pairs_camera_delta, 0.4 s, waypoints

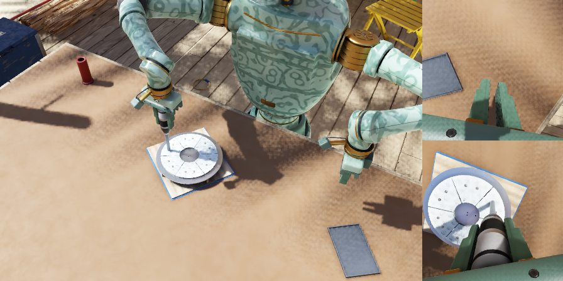R -141 -56 1129, 1 67 74, -87 -37 34, 33. L 378 105 1049, 1 67 75, 37 -69 62, 10. Base. Camera 976, 0 -66 -75

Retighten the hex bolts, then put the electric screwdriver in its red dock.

R: position x=-2 y=-21 z=-20 rotation rx=+0.3 ry=+0.0 rz=+0.0 grip=-10 | L: position x=+0 y=+0 z=+0
